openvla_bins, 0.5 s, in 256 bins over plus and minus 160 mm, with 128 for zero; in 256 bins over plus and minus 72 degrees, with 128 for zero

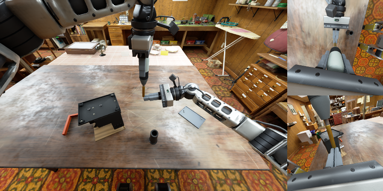R 12 12 473, -98 15 16, 0 -72 70, 1. L -1 -96 363, -1 70 71, -17 70 -69, 37. Base. Head 0 46. Camera 563, 0 -70 -72

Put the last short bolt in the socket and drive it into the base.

128 128 128 128 128 128 38 128 128 128 128 128 128 62 128 128 128 128 128
